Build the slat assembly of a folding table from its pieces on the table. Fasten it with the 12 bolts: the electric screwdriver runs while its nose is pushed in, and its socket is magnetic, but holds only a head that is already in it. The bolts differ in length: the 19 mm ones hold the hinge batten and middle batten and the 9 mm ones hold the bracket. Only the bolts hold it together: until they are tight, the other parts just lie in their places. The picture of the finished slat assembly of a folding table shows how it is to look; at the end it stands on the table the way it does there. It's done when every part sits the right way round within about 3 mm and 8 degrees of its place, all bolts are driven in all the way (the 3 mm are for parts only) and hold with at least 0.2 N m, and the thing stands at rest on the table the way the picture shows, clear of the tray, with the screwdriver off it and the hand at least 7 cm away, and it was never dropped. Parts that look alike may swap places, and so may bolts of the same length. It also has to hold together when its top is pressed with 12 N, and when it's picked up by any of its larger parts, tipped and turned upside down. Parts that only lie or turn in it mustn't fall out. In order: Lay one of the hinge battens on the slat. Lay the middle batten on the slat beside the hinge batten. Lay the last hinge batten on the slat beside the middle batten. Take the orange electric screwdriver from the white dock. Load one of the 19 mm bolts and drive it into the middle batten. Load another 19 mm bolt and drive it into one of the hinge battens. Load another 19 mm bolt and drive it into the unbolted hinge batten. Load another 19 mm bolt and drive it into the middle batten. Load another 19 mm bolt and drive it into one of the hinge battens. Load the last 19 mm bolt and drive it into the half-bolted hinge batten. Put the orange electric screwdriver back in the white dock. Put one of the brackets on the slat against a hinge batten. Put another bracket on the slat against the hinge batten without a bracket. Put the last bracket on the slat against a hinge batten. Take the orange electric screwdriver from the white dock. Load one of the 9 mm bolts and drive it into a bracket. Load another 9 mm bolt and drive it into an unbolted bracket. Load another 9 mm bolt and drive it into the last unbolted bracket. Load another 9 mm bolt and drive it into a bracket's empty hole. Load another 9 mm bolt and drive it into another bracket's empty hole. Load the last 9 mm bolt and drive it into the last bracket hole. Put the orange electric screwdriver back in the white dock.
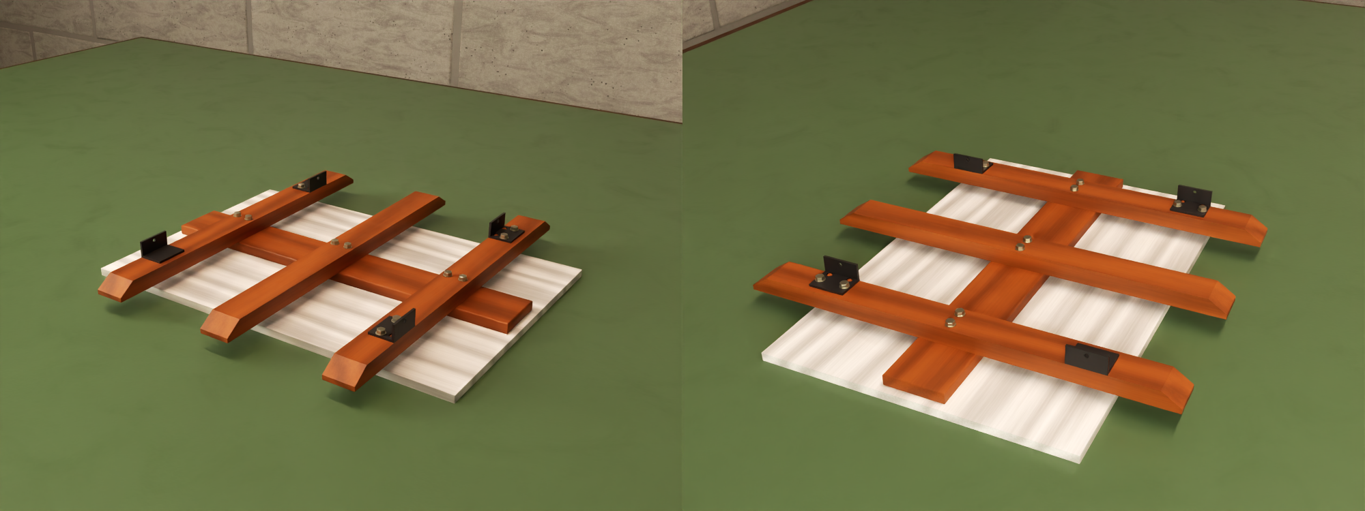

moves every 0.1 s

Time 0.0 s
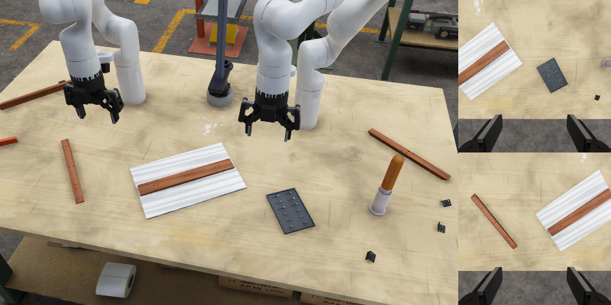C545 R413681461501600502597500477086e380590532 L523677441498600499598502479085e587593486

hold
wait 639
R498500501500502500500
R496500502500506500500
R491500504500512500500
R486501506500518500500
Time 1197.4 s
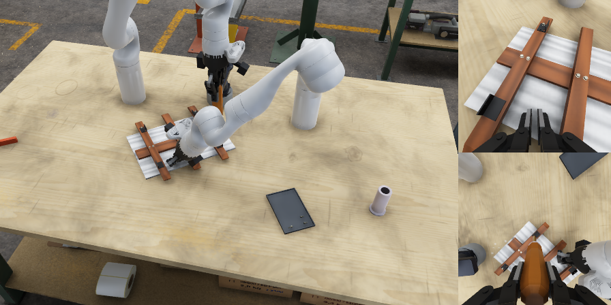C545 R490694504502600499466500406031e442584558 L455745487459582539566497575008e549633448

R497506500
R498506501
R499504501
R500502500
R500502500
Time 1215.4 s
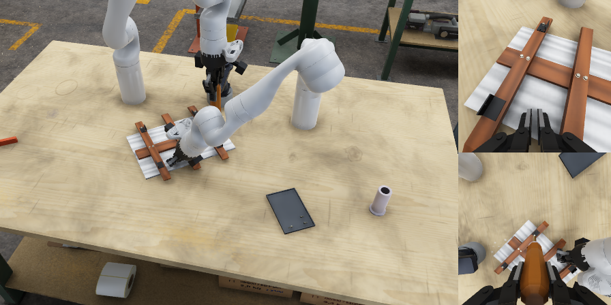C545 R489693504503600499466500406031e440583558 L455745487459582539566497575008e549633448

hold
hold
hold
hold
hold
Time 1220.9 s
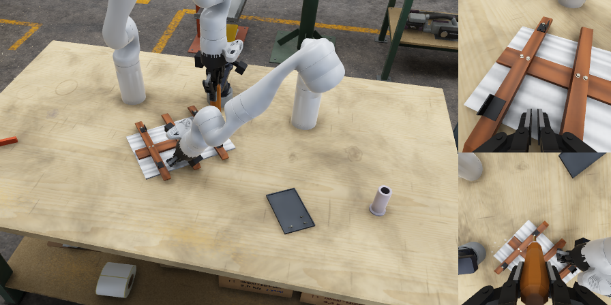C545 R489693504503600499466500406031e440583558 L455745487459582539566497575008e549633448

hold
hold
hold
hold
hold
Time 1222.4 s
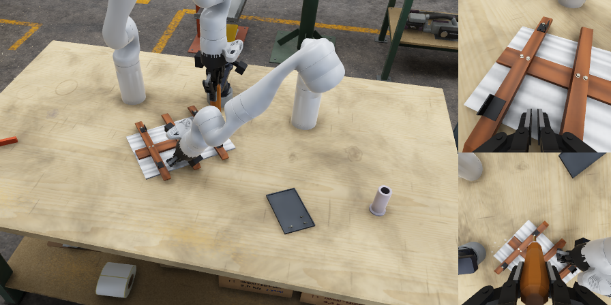C545 R489693504503600499466500406031e440583558 L455745487459582539566497575008e549633448

hold
hold
hold
hold
hold
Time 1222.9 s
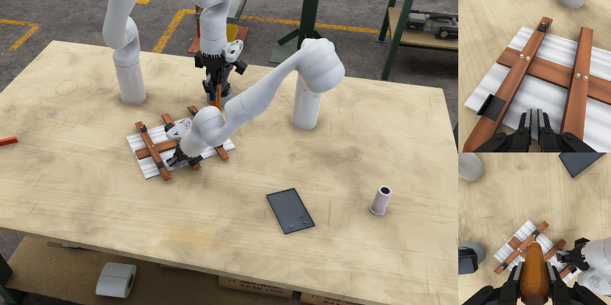C545 R489693504503600499466500406031e440583558 L455745487459582539566497575008e549633448

hold
hold
hold
hold
hold
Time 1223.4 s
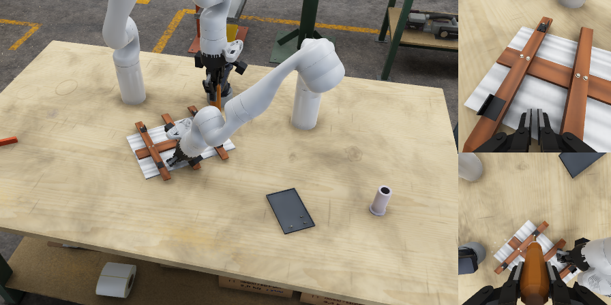C545 R489693504503600499466500406031e440583558 L455745487459582539566497575008e549633448

hold
hold
hold
hold
hold
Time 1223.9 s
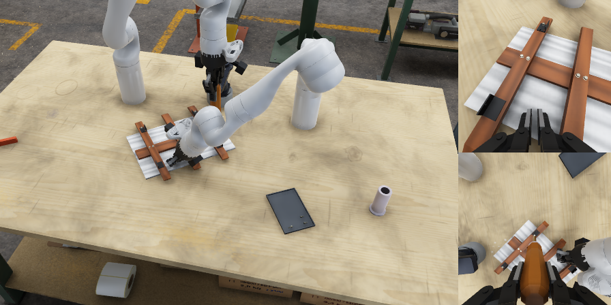C545 R489693504503600499466500406031e440583558 L455745487459582539566497575008e549633448

hold
hold
hold
hold
hold
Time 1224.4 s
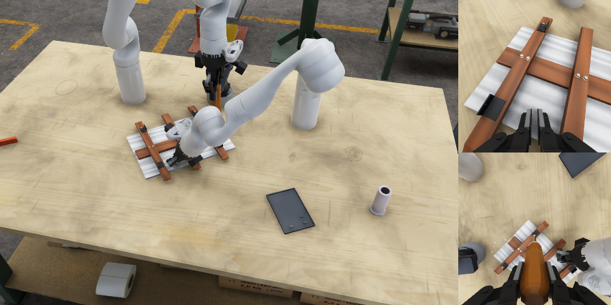C545 R489693504503600499466500406031e440583558 L455745487459582539566497575008e549633448

hold
hold
hold
hold
hold
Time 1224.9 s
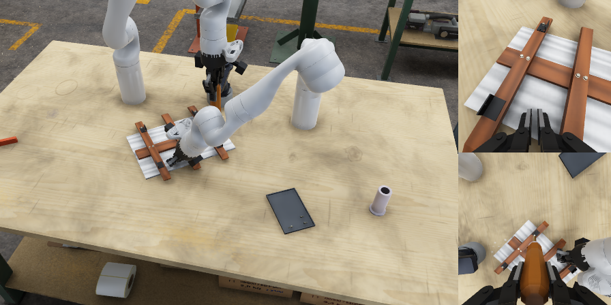C545 R489693504503600499466500406031e440583558 L455745487459582539566497575008e549633448

hold
hold
hold
hold
hold
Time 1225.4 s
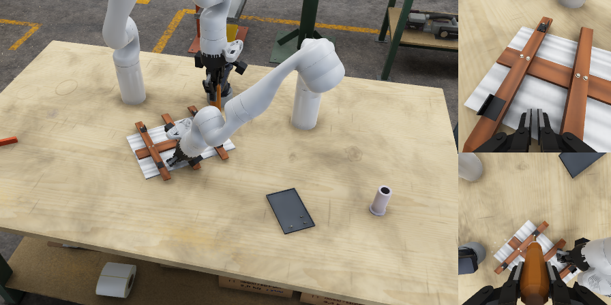C545 R489693504503600499466500406031e440583558 L455745487459582539566497575008e549633448

hold
hold
hold
hold
hold
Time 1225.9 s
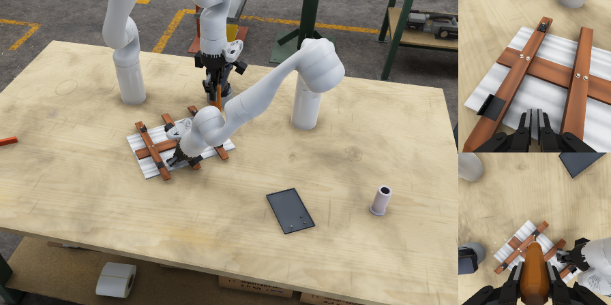C545 R489693504503600499466500406031e440583558 L455745487459582539566497575008e549633448

hold
hold
hold
hold
R499497502
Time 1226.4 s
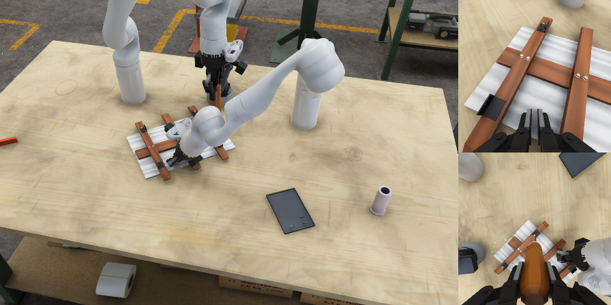C545 R489693504503600499466500406031e440583558 L455745487459582539566497575008e549633448

R497494505
R494490512
R490486519
R486486525
R483489529
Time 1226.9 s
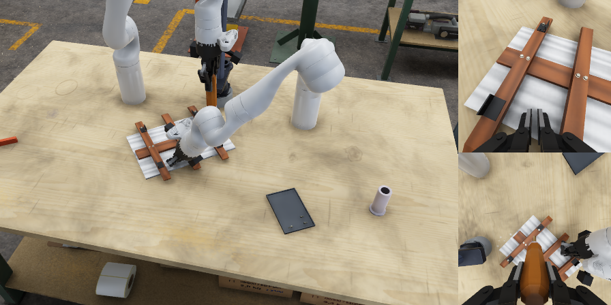C545 R485688512503600499466500406031e432580563 L455745487459582539566497575008e549633448

R483497528
R486504522
R491510515
R496511508
R499509503
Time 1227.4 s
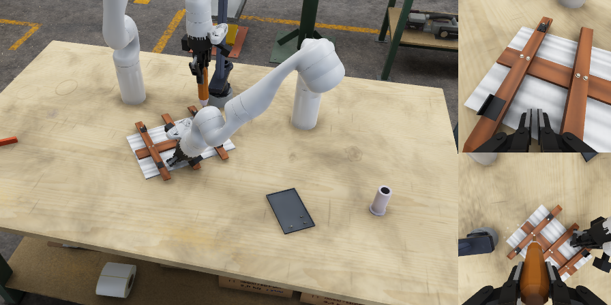C545 R479691522503600499466500406031e424578568 L455745487459582539566497575008e549633448

R500505500
R500502500
hold
hold
hold
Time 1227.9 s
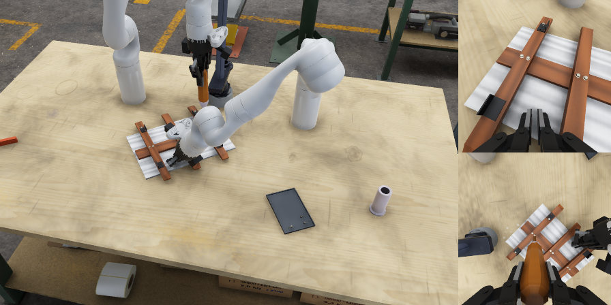C545 R479693522503600499466500406031e425578568 L455745487459582539566497575008e549633448

hold
hold
hold
hold
hold
